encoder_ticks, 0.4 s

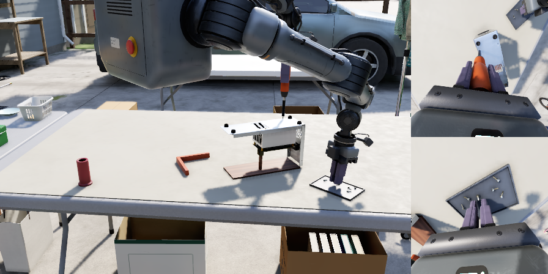R joints 64 22 -90 51 -73 -8 -50, 530 -211 29, -12 3 -99, -21 -98 0, 11. L joints 119 4 -130 83 -56 33 -61, 546 50 320, 0 0 -100, -76 -65 1, 35. Torso joints 484. Base. Camera -522 -924 642, 55 75 -36, 80 -60 -2
2778,2294,1028,2632,1219,1956,1483,11,3398,2097,569,2989,1416,2420,1353,35,484,0,0,2048

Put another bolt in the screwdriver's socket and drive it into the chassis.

2779,2293,1028,2630,1219,1956,1482,11,3396,2093,568,2982,1416,2423,1350,25,484,0,0,2048
